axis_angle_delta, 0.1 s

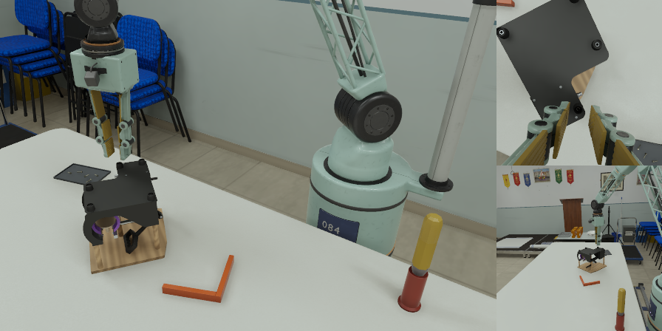R 511 -462 984, 0 -3 -100, 34 -94 3, 32. Base. Camera 1098 312 1461, -73 -47 -49, -55 83 2

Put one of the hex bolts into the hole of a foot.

position: 0.0 0.0 0.0; rotation: -0.21 0.93 -0.29 0.1; gripper: 3.5
base: 0.0 0.0 0.0
